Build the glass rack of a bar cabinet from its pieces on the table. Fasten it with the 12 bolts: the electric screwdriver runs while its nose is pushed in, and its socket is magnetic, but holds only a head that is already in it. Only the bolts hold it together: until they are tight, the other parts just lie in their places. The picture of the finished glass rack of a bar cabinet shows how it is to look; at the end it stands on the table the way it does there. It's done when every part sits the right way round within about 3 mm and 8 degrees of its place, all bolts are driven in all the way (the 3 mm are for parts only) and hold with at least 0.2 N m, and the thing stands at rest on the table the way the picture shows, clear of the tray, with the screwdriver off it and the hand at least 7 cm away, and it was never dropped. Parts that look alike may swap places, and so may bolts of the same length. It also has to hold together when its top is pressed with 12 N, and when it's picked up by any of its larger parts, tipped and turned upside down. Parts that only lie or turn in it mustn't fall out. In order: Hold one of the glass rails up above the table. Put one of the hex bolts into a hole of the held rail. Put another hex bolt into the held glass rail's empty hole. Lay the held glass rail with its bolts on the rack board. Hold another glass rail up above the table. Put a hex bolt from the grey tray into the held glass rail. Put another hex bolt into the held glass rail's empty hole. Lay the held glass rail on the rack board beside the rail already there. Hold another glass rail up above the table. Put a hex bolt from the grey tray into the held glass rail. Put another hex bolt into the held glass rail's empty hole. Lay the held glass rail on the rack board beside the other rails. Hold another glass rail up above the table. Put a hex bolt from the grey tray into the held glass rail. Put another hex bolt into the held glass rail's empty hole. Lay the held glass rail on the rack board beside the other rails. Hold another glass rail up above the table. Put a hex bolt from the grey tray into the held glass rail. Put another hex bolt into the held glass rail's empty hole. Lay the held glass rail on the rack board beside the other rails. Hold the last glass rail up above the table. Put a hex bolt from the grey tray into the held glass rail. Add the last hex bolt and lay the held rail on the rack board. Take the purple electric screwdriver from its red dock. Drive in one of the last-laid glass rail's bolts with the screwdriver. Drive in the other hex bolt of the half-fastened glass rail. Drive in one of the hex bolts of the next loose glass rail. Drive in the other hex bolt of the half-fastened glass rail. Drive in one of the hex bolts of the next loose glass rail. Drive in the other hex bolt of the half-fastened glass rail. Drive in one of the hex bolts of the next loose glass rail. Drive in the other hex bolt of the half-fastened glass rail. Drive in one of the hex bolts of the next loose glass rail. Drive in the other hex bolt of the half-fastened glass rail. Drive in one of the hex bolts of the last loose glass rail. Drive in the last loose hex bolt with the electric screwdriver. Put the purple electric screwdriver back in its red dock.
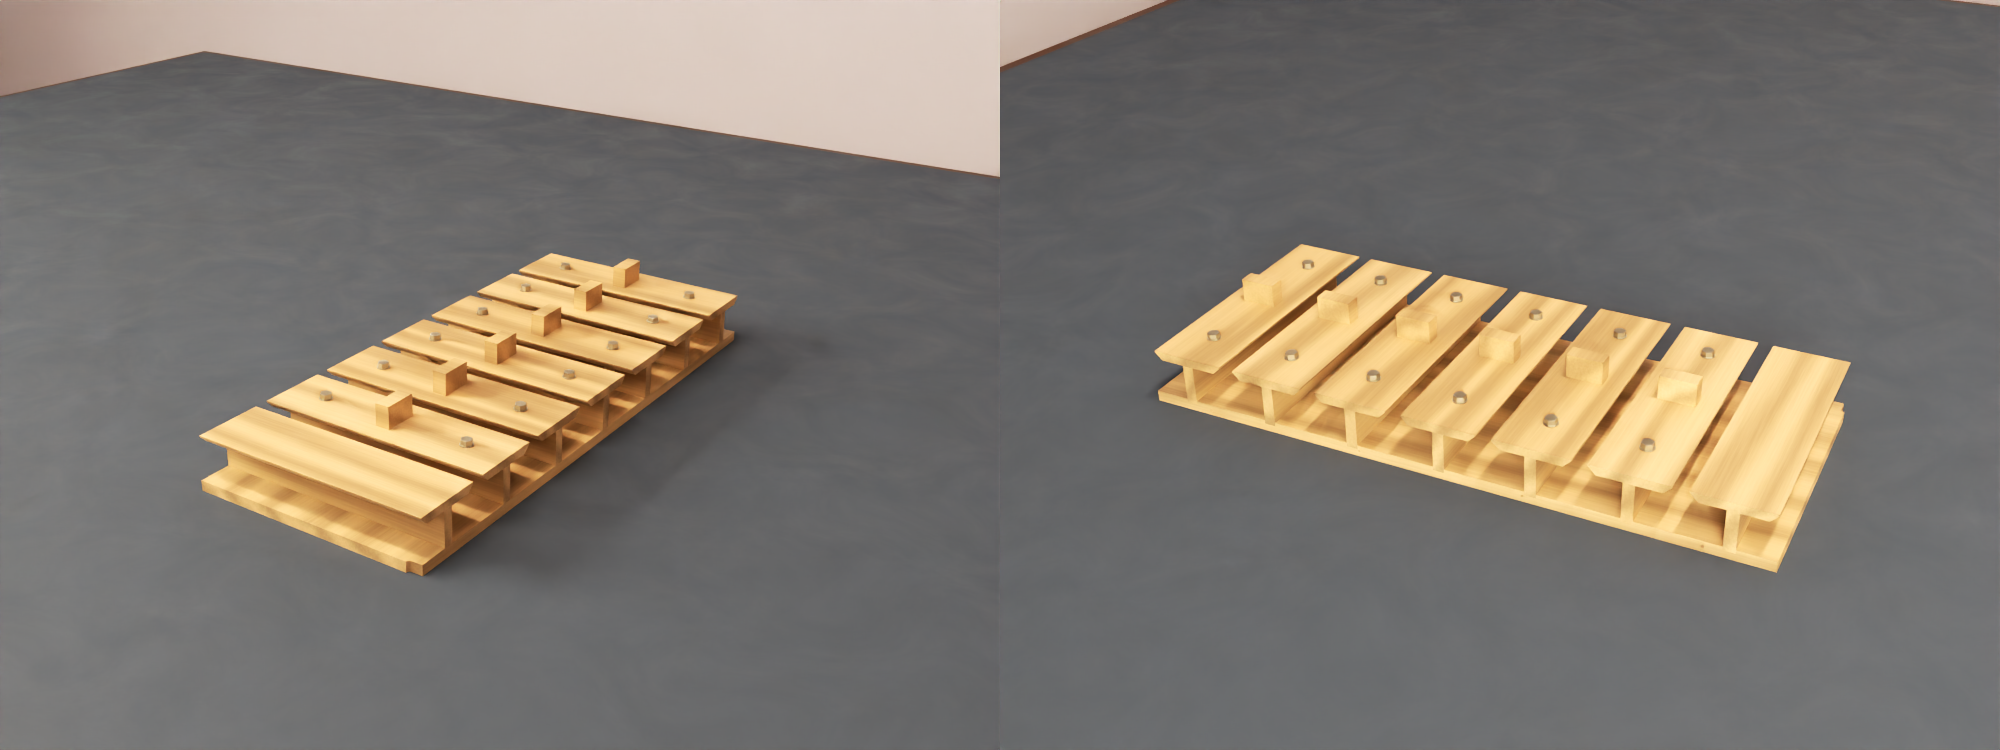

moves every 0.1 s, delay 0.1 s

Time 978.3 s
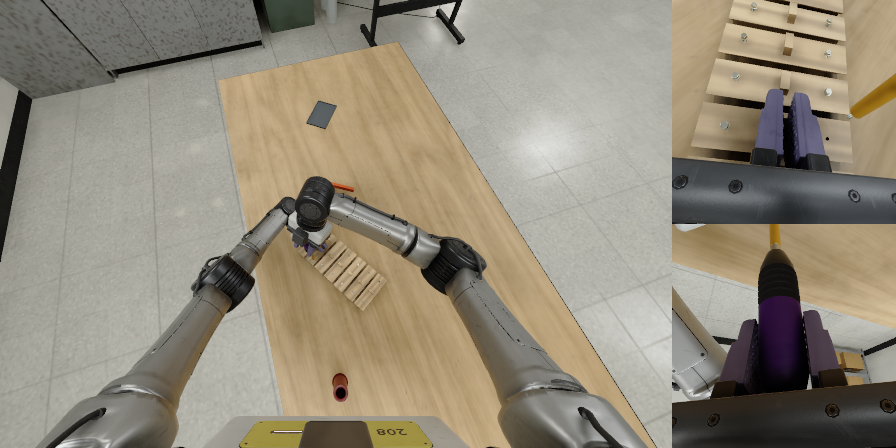C569 R483657293480593470583499444032e566630274 L492703304568543440434500425006e441638266 E500569

hold
hold
hold
hold
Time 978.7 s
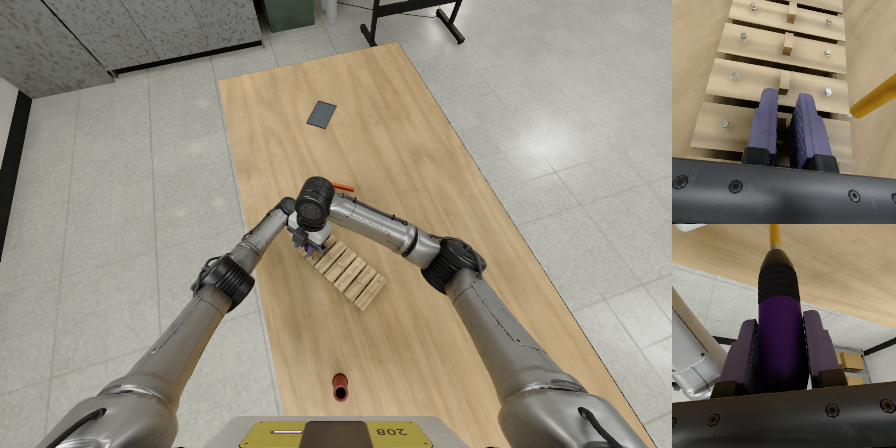C569 R483657293480593470583499444032e566630274 L492703304568543440434500425013e441638266 E500569

hold
hold
hold
Le512508492
